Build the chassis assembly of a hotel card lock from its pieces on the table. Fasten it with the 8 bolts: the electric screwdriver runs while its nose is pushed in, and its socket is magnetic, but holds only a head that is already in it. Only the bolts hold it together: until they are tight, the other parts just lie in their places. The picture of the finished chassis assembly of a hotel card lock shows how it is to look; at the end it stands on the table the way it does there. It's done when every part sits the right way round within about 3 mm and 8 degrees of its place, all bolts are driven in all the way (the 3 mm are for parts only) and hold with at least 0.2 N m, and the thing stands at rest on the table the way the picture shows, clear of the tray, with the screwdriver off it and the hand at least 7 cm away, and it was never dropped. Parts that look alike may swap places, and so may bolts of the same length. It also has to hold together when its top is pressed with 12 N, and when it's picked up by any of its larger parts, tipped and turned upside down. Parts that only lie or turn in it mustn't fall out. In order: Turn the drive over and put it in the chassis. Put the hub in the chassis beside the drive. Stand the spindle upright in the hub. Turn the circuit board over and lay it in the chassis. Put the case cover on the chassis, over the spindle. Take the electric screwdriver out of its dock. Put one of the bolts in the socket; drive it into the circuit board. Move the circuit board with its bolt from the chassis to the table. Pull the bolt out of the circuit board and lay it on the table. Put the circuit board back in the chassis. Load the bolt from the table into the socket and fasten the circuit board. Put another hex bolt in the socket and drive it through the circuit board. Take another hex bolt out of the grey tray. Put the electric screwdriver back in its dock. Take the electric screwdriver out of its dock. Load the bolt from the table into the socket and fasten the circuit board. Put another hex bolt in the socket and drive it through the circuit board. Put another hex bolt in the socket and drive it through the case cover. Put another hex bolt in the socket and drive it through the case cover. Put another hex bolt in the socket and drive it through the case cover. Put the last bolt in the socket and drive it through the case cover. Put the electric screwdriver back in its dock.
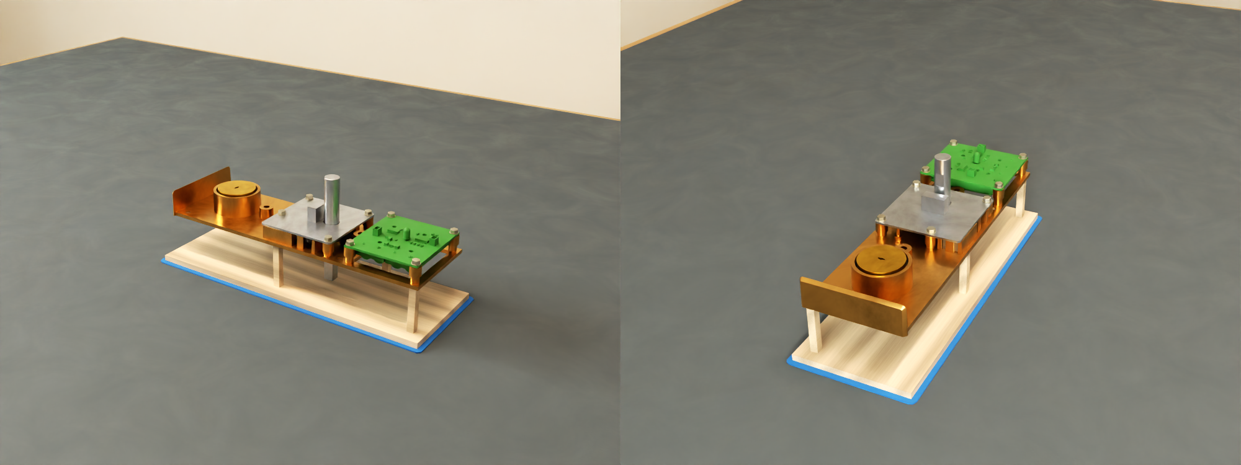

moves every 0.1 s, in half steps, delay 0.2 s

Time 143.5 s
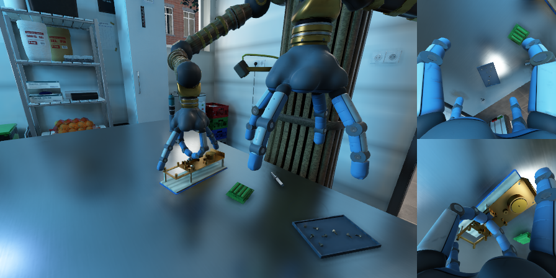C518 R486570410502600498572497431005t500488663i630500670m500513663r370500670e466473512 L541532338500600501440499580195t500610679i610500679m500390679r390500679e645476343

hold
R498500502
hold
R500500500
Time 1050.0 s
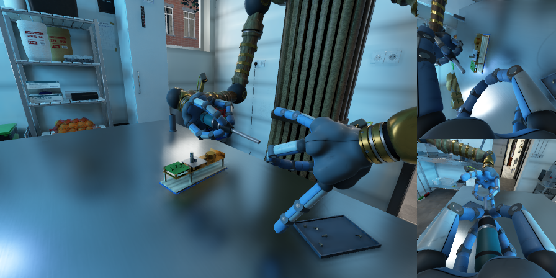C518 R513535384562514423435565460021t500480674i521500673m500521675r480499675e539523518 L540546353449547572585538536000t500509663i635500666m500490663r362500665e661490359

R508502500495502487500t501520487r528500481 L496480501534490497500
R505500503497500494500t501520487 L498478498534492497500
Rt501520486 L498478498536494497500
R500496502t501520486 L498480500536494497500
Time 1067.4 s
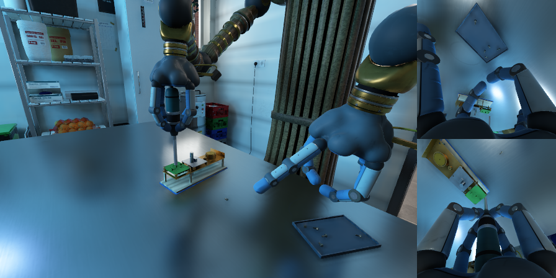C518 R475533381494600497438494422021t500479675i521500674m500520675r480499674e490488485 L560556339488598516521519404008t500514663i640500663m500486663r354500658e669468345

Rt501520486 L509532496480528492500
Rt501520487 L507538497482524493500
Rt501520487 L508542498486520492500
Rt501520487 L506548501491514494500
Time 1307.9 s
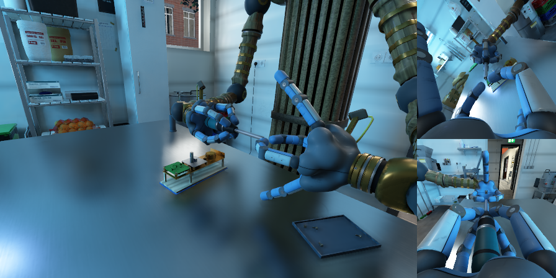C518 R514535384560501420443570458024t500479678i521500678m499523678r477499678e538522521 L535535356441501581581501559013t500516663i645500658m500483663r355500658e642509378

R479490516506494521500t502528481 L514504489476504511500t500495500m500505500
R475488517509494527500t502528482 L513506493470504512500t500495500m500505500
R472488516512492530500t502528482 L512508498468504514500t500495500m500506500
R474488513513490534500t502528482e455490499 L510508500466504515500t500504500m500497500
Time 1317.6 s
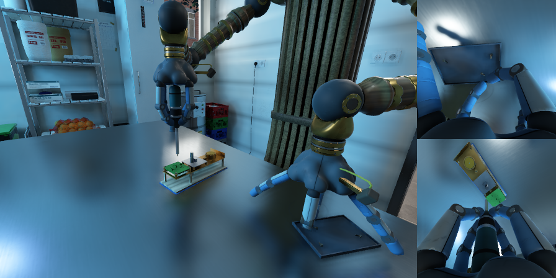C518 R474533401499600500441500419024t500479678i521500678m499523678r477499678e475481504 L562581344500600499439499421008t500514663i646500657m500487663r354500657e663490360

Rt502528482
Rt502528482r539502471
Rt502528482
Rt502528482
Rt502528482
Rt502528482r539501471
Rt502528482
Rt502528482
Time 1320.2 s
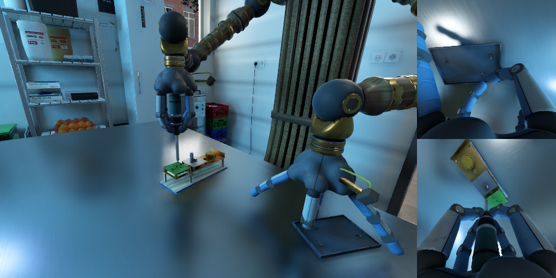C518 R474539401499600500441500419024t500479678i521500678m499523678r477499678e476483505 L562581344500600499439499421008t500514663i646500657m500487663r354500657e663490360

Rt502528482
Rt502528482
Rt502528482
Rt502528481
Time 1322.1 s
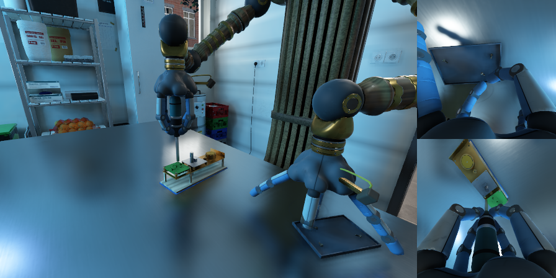C518 R474541401499600500441500419024t500479678i521500678m499523678r477499678e477484505 L562581344500600499439499421008t500514663i646500657m500487663r354500657e662490360

Rt502528481
Rt502528481
R500508502t502528482
Rt502528482
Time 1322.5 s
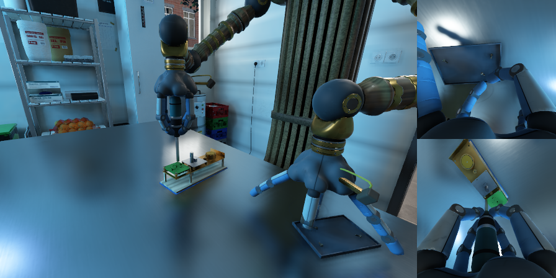C518 R474541401499600500441500419024t500479678i521500678m499523678r477499678e477484505 L562581344500600499439499421008t500514663i646500657m500487663r354500657e662490360

R501508504t502528482
Rt502528481
Rt502528482
Rt502528482
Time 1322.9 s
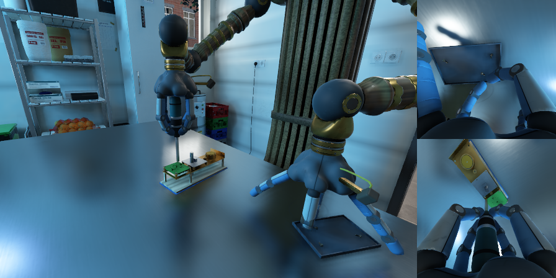C518 R474541401499600500441500419024t500479678i521500678m499523678r477499678e477484505 L562580344500600499439499421008t500514663i646500657m500487663r354500657e662490360

Rt502528482
R501508504t502528482
Rt502528482
Rt502528482
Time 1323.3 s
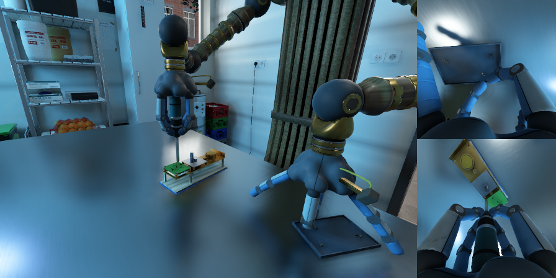C518 R474541401499600500441500419024t500479678i521500678m499523678r477499678e477484505 L562580344500600499439499421008t500514663i646500657m500487663r354500657e662490360

Rt502528482
R501510504t502528482
Rt502528482
Rt502528482
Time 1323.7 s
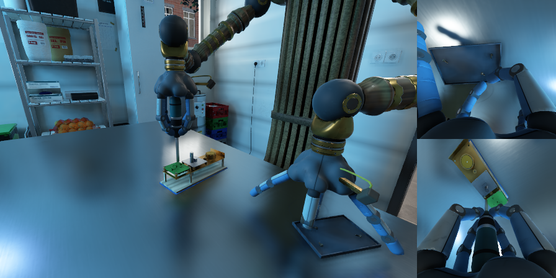C518 R474541401499600500441500419024t500479678i521500678m499523678r477499678e477484505 L562580344500600499439499421008t500514663i646500657m500487663r354500657e662490360

Rt502528482
Rt502528482
Rt502528482
Rt502528482
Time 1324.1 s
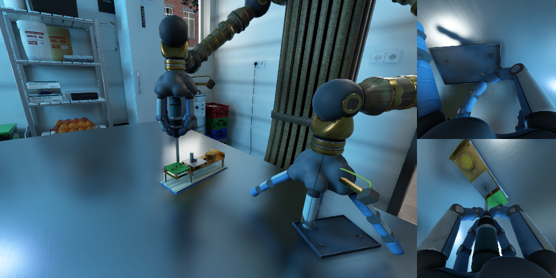C518 R474541401499600500441500419024t500479678i521500678m499523678r477499678e477484505 L562580344500600499439499421008t500514663i646500657m500487663r354500657e662490360

Rt502528482
Rt502528482
Rt502528482
Rt502528482
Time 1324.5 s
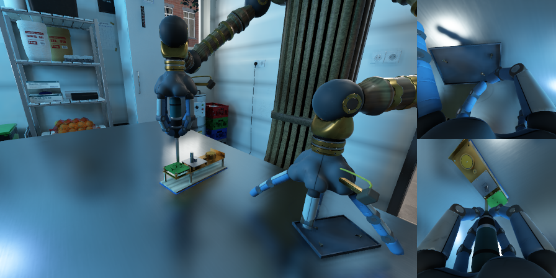C518 R474541401499600500441500419024t500479678i521500678m499523678r477499678e477484505 L562580344500600499439499421008t500514663i646500657m500487663r354500657e662490360

Rt502528482
R501508504t502528482
Rt502528482
Rt502528481
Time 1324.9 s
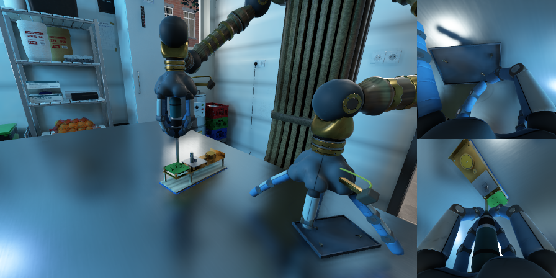C518 R474541401499600500441500419024t500479678i521500678m499523678r477499678e477484505 L562580344500600499439499421008t500514663i646500657m500487663r354500657e662490360

R500508502t502528481m496461471r539498471
Rt502528482
Rt502528482
Rt502528482i461501471e679640449
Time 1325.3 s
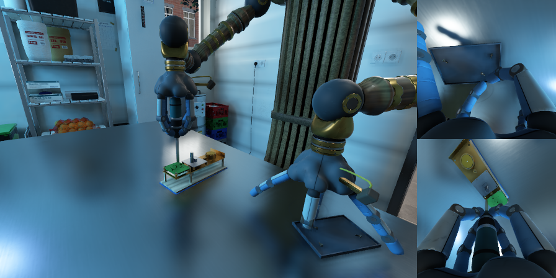C518 R474541401499600500441500419024t500479678i521500678m500523678r477500678e477484505 L562580344500600499439499421008t500514663i646500657m500487663r354500657e662490360

Rt502528482
Rt500530480i462501471m502463472r540503472
hold
Rt500529481m502461471r539502472
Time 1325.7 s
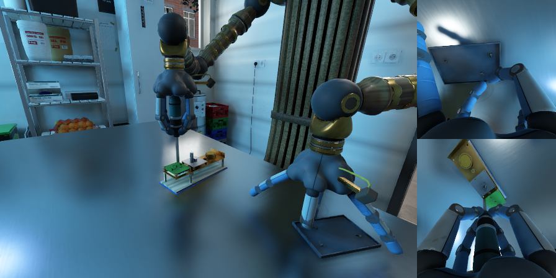C518 R474541399500600501442501419024t500478679i520500678m497521677r476497678e496499497 L562580344500600499439499421008t500514663i646500657m500487663r354500657e662490360

Ri462500471m500461472
Ri461503471m496462472r538498473
Ri460502470
hold
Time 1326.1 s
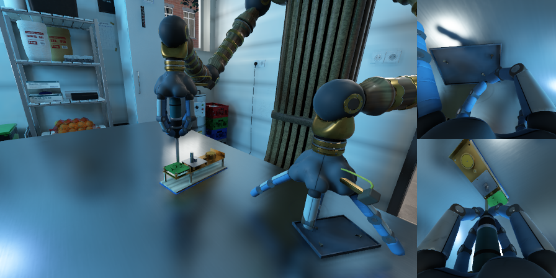C518 R474542401499600500441500419024t500479678i521499678m501523678r478500678e499501498 L562580344500600499439499421008t500514663i646500657m500487663r354500657e662490360

R501508504r538499472
Ri461502470
hold
hold
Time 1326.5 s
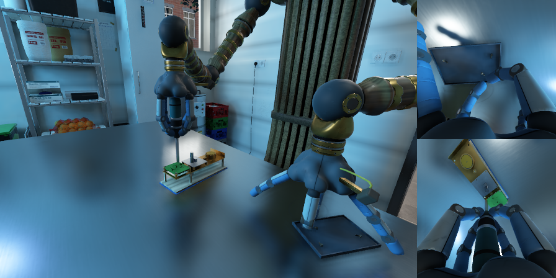C518 R474542401499600500441500419025t500479678i521500678m500523678r477499678e499501498 L562580344500600499439499421008t500514663i646500657m500487663r354500657e662490360

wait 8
Ri461502471
Rr538498473
hold
hold
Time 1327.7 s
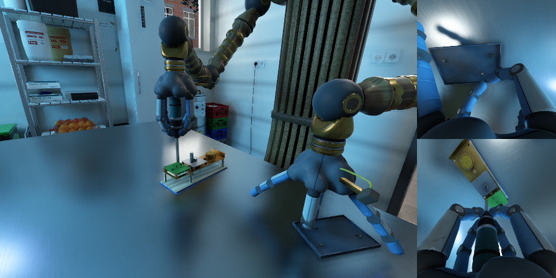C518 R474542401499600500441500419025t500479678i521500678m499523678r477499678e499501498 L562580344500600499439499421008t500514663i646500657m500487663r354500657e662490360

Rt501529481m498462472r538499472
Rt501529481
Rt501529481i461502471
Rt501529481
Rt501529481
Rt501529481
Rt501529481
Rt501529481
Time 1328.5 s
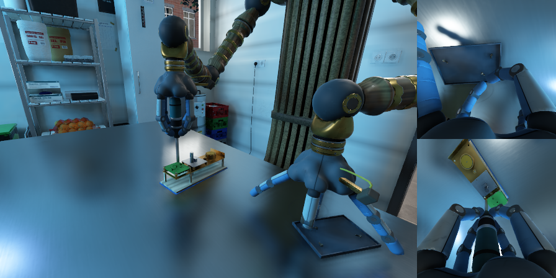C518 R474542401499600500441500419024t500479678i521501678m499523678r477499678e499501499 L562580344500600499439499421008t500514663i646500657m500487663r354500657e662490360

Rt501529481
Rt501529481
Rt501529481
Rt501529481i461503471
Rt501529481
Rt501529481
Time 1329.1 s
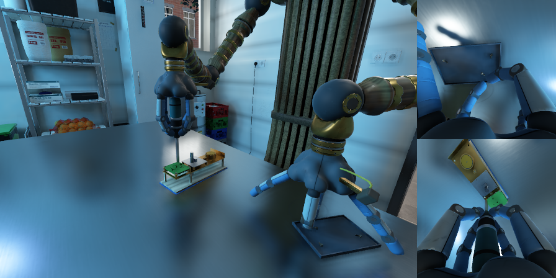C518 R474542401499600500441500419024t500479678i521501678m499523678r477499678e499501499 L562580344500600499439499421008t500514663i646500657m500487663r354500657e662490360

Rt501528481
Rt501528481
Rt501529481
Rt501529481
Rt501529481
Rt501529481
Rt501529481
Rt501529481
Rt501529481
Rt501529481
Rt501529481
Rt501529481
Rt501529481
Rt501529481
Rt501529481
Rt501529481
Rt501529480
Rt501529480
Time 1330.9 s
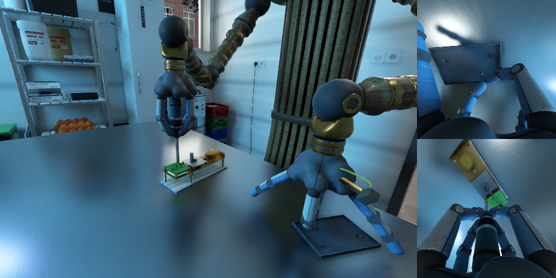C518 R474542401499600500441500419024t500479678i521501678m499523678r477499678e499501498 L562580344500600499439499421008t500514663i646500657m500487663r354500657e662490360

Rt501529481
Rt501529481i461502471
Rt501529481
Rt501529480
Rt501529480
Rt501529480
Rt501529480
Rt501529480
Rt501529480
Rt501529480
Rt501529480
Rt501529480
Rt501529480
Rt501529480
Rt501529480
Rt501529480
Rt501529480
Rt501529480
Rt501529480
R501506504t501529480 L506500499
R499502504t501529480 L511502494
R499498504t501529480 L513506491
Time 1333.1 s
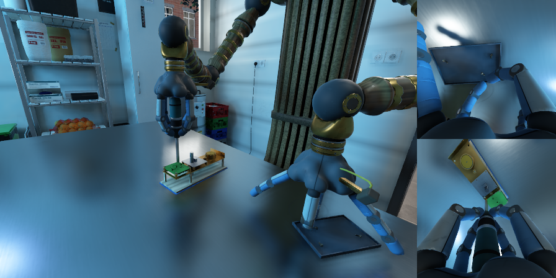C518 R474542401499600500441500419024t500479678i521501678m498523678r477499678e499502498 L562581343500600499439499421008t500514663i646500657m500487663r354500657e663490360

R501494504t501529480 L513508493
R501484504t501529480 L510508498
R501472504t501529480 L504508501
R499450504t501529481 L502506502
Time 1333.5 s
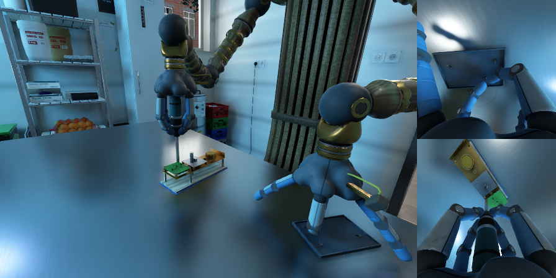C518 R474540401499600500441500419025t500479678i521501678m498523678r477499678e499501498 L565583341500600500439499421008t500514663i646500657m500487663r354500657e664490360

R499442504t501529481e469474490 L502504502
R500452502t501529481i462501471m500462472r539500472e458466496
R500466502t501529481e461468499
R500482502t501529481
